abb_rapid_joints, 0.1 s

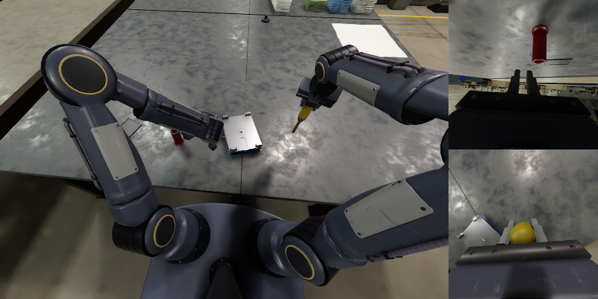R joints -32 16 -27 98 -32 51 44, 515 -253 257, 38 -17 -91, -42 -91 0, 34. L joints -3 37 25 123 -97 79 -40, 466 212 145, 53 59 -61, -74 67 1, 13. Torso joints 453. Base. Camera 39 5 691, 51 6 -86, 11 -99 0
T_ROB_R: MoveAbsJ [-32.2,16.0,-27.4,98.0,-31.5,50.6,44.2], vmax, fine, tool0;
T_ROB_R: g_MoveTo 34.1;
T_ROB_L: MoveAbsJ [-2.9,36.8,24.9,122.8,-97.2,79.1,-40.4], vmax, fine, tool0;
T_ROB_L: g_MoveTo 13.2;
Set_torso [453.4];
Set_base [0.0,0.0,0.0];

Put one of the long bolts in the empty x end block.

T_ROB_R: MoveAbsJ [-32.2,15.9,-27.4,98.0,-31.5,50.8,44.2], vmax, fine, tool0;
T_ROB_R: g_MoveTo 0.4;
Set_base [-0.1,60.0,-0.1];
